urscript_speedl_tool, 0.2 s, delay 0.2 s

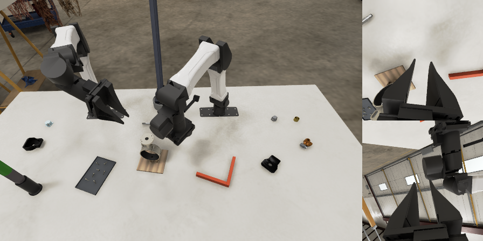R -193 420 389, 87 36 -33, 40 -11 91, 26. L 6 603 474, 7 99 10, 75 2 -66, 27. Camera 717, -3 75 66, 100 3 0

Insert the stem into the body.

speedl(in_tool([-0.033, 0.012, -0.024, 0.00, -0.14, 0.01]), a=5) # right
rq_move(168) # right
speedl(in_tool([0.026, -0.146, -0.001, -0.09, 0.09, 0.65]), a=5) # left
rq_move(162) # left
